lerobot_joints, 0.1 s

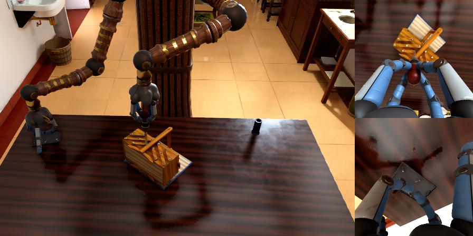R joints 58 22 -21 82 8 -103 46, 536 -654 812, 0 0 -100, 13 -99 0, 11, tips 0 -15 163, 142 0 162, 0 15 163, -146 0 158. L joints 12 97 -106 84 99 -72 23, 712 -75 1102, 1 -4 -100, -69 72 -4, 28, tips 0 23 177, 22 0 177, 0 -24 178, -24 0 178. Torso joints 468. Base. Camera 1720 48 1982, -75 2 -66, 1 100 2
{"right_j1.pos": 57.8, "right_j2.pos": 22.1, "right_j3.pos": -21.3, "right_j4.pos": 82.4, "right_j5.pos": 8.2, "right_j6.pos": -102.7, "right_j7.pos": 46.2, "right_grip.pos": 5, "right_thumb_x.pos": 0.0, "right_thumb_y.pos": -15.1, "right_thumb_z.pos": 163.0, "right_index_x.pos": 141.5, "right_index_y.pos": -0.1, "right_index_z.pos": 161.6, "right_middle_x.pos": -0.3, "right_middle_y.pos": 15.0, "right_middle_z.pos": 163.0, "right_ring_x.pos": -145.7, "right_ring_y.pos": 0.1, "right_ring_z.pos": 157.6, "left_j1.pos": 12.4, "left_j2.pos": 97.3, "left_j3.pos": -106.3, "left_j4.pos": 84.2, "left_j5.pos": 98.9, "left_j6.pos": -72.2, "left_j7.pos": 23.3, "left_grip.pos": 14, "left_thumb_x.pos": 0.0, "left_thumb_y.pos": 23.0, "left_thumb_z.pos": 177.4, "left_index_x.pos": 21.9, "left_index_y.pos": -0.4, "left_index_z.pos": 177.2, "left_middle_x.pos": 0.4, "left_middle_y.pos": -24.2, "left_middle_z.pos": 178.0, "left_ring_x.pos": -24.0, "left_ring_y.pos": -0.3, "left_ring_z.pos": 177.7, "t1.pos": 467.7, "forward.pos": 0.0, "left.pos": 0.0, "turn_left.pos": 0.0}

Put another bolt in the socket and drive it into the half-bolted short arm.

{"right_j1.pos": 57.8, "right_j2.pos": 22.1, "right_j3.pos": -21.3, "right_j4.pos": 82.4, "right_j5.pos": 8.2, "right_j6.pos": -102.7, "right_j7.pos": 46.2, "right_grip.pos": 5, "right_thumb_x.pos": 0.0, "right_thumb_y.pos": -15.1, "right_thumb_z.pos": 163.0, "right_index_x.pos": 145.5, "right_index_y.pos": -0.1, "right_index_z.pos": 157.8, "right_middle_x.pos": -0.3, "right_middle_y.pos": 15.1, "right_middle_z.pos": 162.9, "right_ring_x.pos": -145.8, "right_ring_y.pos": 0.1, "right_ring_z.pos": 157.9, "left_j1.pos": 12.4, "left_j2.pos": 97.3, "left_j3.pos": -106.3, "left_j4.pos": 84.2, "left_j5.pos": 99.0, "left_j6.pos": -72.2, "left_j7.pos": 23.4, "left_grip.pos": 6, "left_thumb_x.pos": 3.0, "left_thumb_y.pos": -5.0, "left_thumb_z.pos": 159.4, "left_index_x.pos": -16.1, "left_index_y.pos": -0.3, "left_index_z.pos": 150.2, "left_middle_x.pos": 0.5, "left_middle_y.pos": 18.0, "left_middle_z.pos": 146.9, "left_ring_x.pos": 12.0, "left_ring_y.pos": -0.3, "left_ring_z.pos": 152.7, "t1.pos": 467.8, "forward.pos": 0.1, "left.pos": 0.1, "turn_left.pos": 0.0}
